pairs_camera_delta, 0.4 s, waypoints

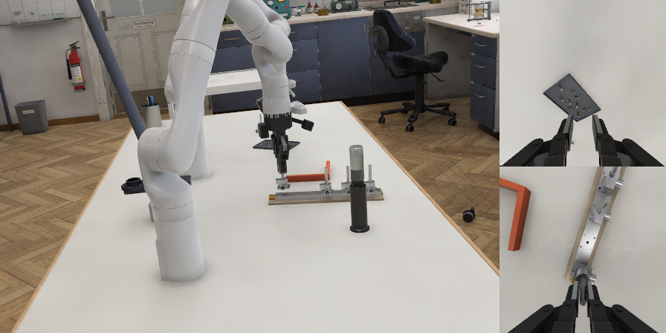R 88 -7 1625, 10 95 30, 18 28 -94, 10. L 83 -178 2076, -1 81 59, -92 22 -32, 28. Camera 623, -10 -94 -31

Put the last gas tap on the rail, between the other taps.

R: position x=+2 y=+7 z=+11 rotation rx=+0.4 ry=-0.5 rz=-0.3 grip=-10 | L: position x=-19 y=-28 z=+92 rotation rx=-7.9 ry=-20.7 rz=-10.2
